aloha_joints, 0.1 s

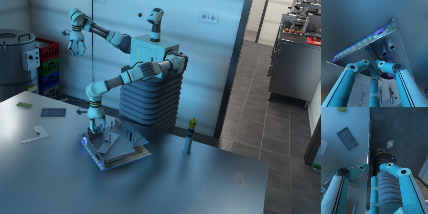R joints 133 70 -104 116 -116 136 8, 355 -371 355, -1 0 -100, -98 17 1, 30, tips 0 -23 147, 20 11 146, -20 11 146. L joints 98 5 -127 51 -90 83 -93, 643 113 103, 3 12 -99, -32 -94 -12, 0, tips 0 8 144, 5 -4 143, -6 -4 143. Torso joints 336. Base. Camera 1666 1145 1025, -75 -48 -46, -58 81 11
[1.704, 0.090, -2.223, 0.892, -1.572, 1.453, -1.621, 0.00, 0.000, 0.008, 0.144, 0.005, -0.004, 0.143, -0.006, -0.004, 0.143, 2.322, 1.213, -1.820, 2.032, -2.021, 2.377, 0.133, 0.21, 0.000, -0.023, 0.147, 0.020, 0.011, 0.146, -0.020, 0.011, 0.146, 0.336, 0.000, 0.000, 0.000]

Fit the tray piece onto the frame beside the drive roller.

[1.704, 0.091, -2.223, 0.895, -1.573, 1.451, -1.618, 0.00, 0.000, 0.009, 0.145, 0.006, -0.004, 0.143, -0.007, -0.005, 0.143, 2.322, 1.214, -1.820, 2.032, -2.021, 2.378, 0.133, 0.21, 0.000, -0.023, 0.146, 0.020, 0.011, 0.146, -0.020, 0.011, 0.146, 0.336, 0.000, 0.000, 0.000]
